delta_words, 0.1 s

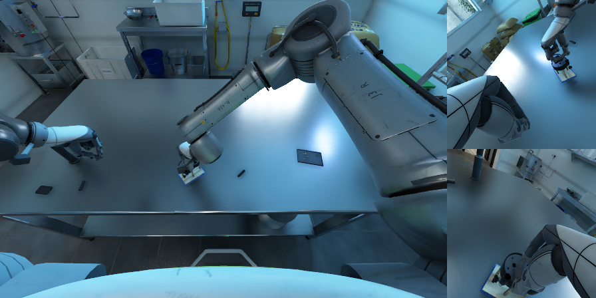R -145 569 357, -10 99 -4, -61 -3 80, 0, tips 19 44 121, 20 56 122, 7 48 68, -11 46 61. L -422 455 322, 0 100 0, -64 0 -77, 0, tips 18 -47 132, 18 -54 135, 7 -49 67, -11 -47 60. Base. Head 0 52. Camera 658, 0 79 61, 100 0 0

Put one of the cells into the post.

R right 1 up 2 tipaway 0t500505499i501495498m500501500r500500500 L right 0t505466480i508535477m500500500r500500500 B500500500
